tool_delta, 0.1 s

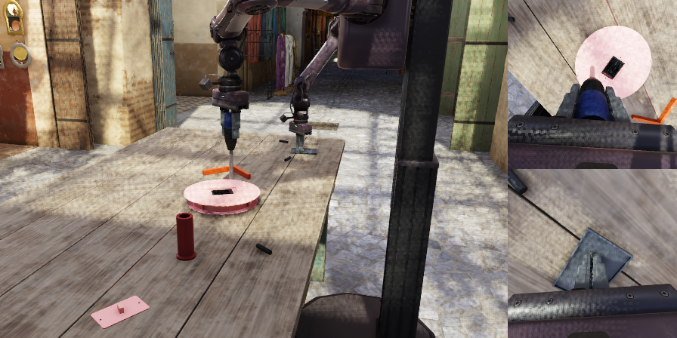R 207 498 1911, 0 100 0, -49 0 87, 2. L -65 276 1235, 0 100 0, -64 0 77, 37. Base. Camera 1273, 0 30 96, 100 -1 0

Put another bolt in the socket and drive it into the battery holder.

R500500498500500500501 L491503500500500506463 B500500500
